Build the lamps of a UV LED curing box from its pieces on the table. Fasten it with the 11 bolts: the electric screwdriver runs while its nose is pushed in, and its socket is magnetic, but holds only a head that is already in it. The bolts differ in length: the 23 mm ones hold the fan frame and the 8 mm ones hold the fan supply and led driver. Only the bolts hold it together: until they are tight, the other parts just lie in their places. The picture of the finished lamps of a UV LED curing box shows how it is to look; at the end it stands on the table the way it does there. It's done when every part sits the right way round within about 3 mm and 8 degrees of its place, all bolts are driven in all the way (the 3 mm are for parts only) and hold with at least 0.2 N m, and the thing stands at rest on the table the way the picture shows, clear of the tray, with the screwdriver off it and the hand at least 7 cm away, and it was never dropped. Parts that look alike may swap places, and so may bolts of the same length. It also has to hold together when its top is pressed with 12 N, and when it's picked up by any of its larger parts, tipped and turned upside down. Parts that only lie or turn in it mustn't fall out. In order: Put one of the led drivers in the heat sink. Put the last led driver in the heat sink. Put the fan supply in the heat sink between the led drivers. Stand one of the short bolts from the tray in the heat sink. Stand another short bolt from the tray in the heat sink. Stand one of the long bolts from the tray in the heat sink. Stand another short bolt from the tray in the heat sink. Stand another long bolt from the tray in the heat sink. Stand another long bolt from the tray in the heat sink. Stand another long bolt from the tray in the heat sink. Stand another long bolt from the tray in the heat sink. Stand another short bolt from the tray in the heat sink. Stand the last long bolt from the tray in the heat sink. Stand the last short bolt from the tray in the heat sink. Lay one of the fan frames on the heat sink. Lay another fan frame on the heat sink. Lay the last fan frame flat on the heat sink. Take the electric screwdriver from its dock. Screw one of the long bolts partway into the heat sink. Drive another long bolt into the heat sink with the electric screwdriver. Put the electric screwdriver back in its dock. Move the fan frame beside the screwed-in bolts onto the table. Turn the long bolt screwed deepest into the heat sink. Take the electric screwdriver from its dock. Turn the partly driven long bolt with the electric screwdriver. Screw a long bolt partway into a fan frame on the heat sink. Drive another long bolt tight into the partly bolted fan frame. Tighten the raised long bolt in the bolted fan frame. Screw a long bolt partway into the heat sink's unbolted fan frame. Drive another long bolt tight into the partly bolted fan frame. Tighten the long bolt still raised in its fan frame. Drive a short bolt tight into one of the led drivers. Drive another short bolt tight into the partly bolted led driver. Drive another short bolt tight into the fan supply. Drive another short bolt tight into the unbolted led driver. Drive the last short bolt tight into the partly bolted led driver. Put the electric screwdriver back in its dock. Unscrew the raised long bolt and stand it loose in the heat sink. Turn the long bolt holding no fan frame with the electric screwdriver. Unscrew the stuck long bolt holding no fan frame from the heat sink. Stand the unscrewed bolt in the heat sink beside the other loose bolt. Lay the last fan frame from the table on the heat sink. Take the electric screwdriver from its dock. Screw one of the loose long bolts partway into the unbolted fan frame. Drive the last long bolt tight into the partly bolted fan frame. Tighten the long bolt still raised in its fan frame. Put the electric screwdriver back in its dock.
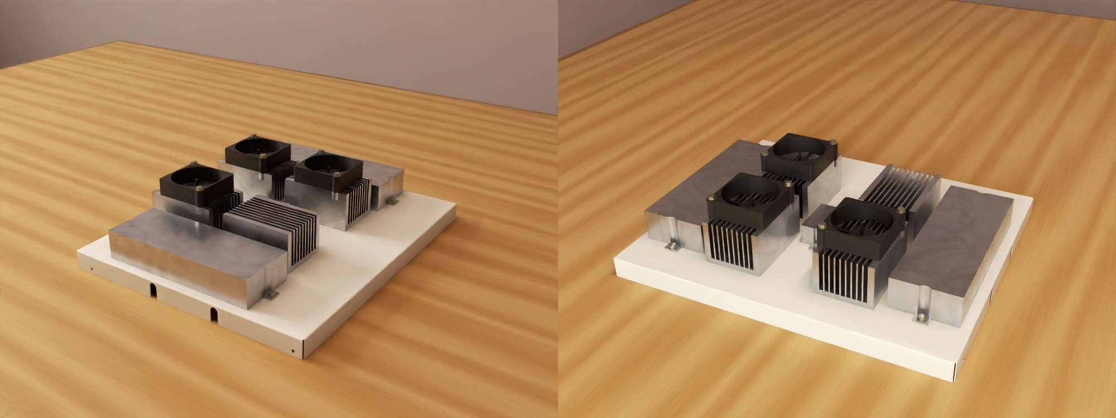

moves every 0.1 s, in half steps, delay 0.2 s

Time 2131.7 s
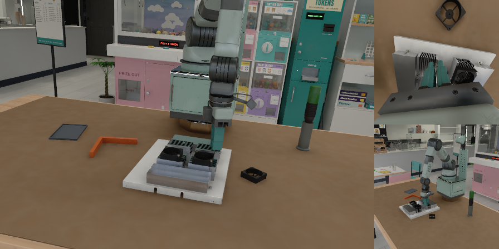C519 R526587456500600500512500401010e530452485

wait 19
R500496500
R500492500
R500490500500502500500
R500494500500504500500
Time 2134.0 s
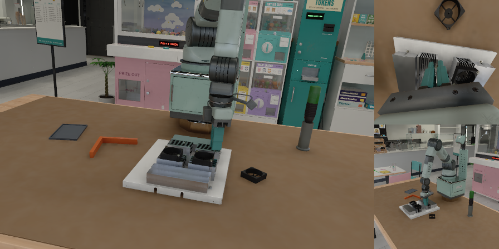C519 R526587457500600500512500401010e530452485

R500498500500506500500
R500500500500510500500
R500502500500510500500
R500502500500508500500
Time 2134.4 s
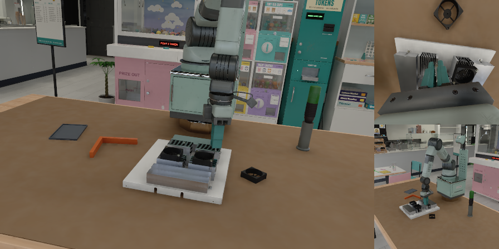C519 R526586457500600500509500400010e530451486

R500500500
hold
hold
hold
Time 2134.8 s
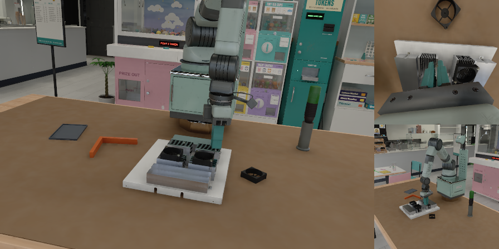C519 R526586457500600500504500400010e530451486

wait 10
R500500500500500500490
hold
hold
hold
hold
